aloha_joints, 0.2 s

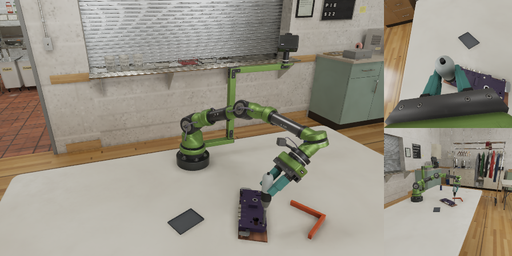R joints -35 61 -27 40 -64 121 -114, 532 95 187, 1 -74 -67, -100 -1 0, 34. Camera 1160 -344 725, -88 26 -40, 29 96 -2
[-0.609, 1.057, -0.467, 0.701, -1.115, 2.115, -1.993, 0.36]

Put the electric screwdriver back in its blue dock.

[-0.611, 1.056, -0.472, 0.693, -1.121, 2.128, -2.006, 0.27]
